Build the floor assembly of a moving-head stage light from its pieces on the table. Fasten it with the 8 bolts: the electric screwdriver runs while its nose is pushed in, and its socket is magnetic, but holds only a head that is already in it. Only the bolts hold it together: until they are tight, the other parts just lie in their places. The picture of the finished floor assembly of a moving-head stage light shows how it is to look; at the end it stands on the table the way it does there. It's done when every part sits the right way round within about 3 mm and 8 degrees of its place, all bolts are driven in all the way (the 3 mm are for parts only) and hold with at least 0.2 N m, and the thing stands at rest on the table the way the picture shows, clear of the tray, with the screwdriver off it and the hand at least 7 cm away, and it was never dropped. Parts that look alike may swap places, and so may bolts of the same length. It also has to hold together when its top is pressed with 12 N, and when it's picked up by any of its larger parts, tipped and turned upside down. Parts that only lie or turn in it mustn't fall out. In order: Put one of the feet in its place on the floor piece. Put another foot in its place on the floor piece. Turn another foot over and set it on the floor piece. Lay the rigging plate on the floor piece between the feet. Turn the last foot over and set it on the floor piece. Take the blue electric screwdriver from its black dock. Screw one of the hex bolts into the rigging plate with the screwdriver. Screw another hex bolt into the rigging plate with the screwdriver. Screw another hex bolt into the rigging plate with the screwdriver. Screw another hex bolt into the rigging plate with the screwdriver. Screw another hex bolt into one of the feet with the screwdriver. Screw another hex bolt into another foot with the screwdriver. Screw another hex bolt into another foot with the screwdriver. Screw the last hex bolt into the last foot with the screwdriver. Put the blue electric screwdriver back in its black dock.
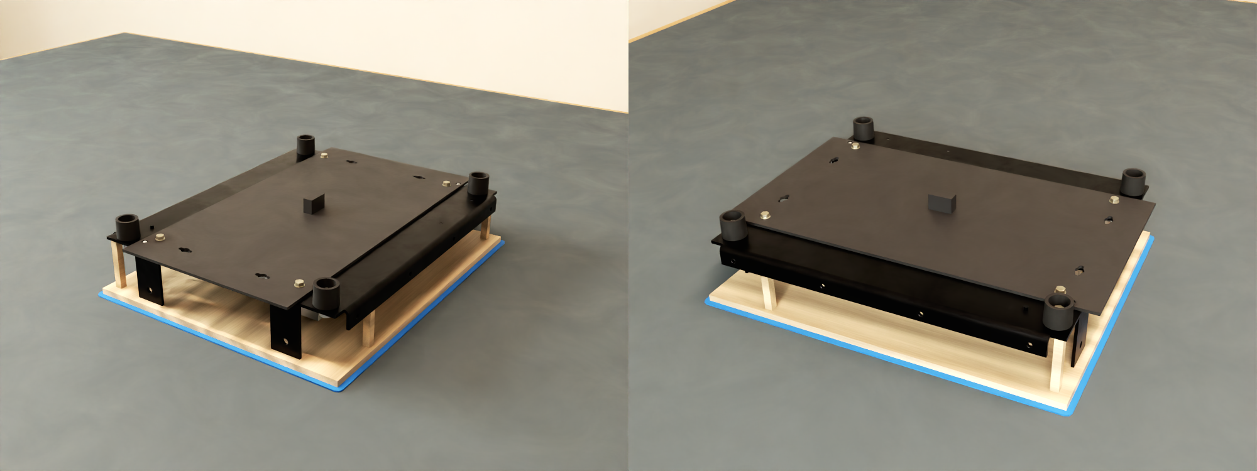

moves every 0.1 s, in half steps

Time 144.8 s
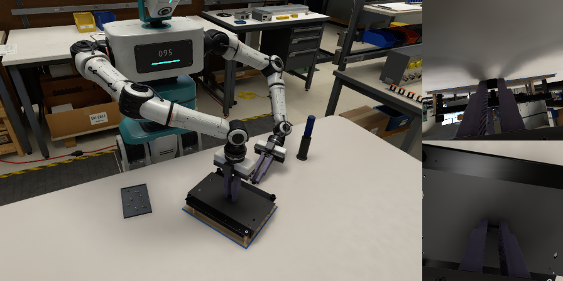C534 R521678432499600500580501440017e451589434 L546689465453542423585499447016e571610571

L500494500511500494500
L499492498516502490500
R500502500 L497492499522502485500
L500494500525500482500
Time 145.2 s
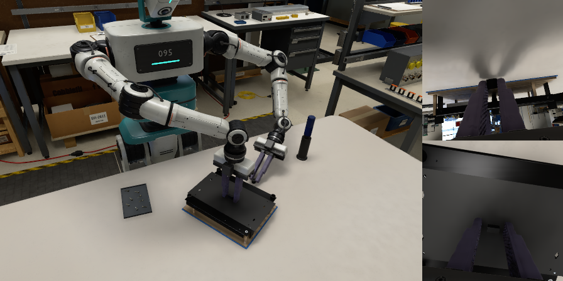C534 R521678432499600500580501440034e451589434 L546687465456554429585499447016e575603569

L501494502525500482500
R500496500 L500496500526500484500
R500482500 L502498499528500483500
R500468500 L502500499528500483500
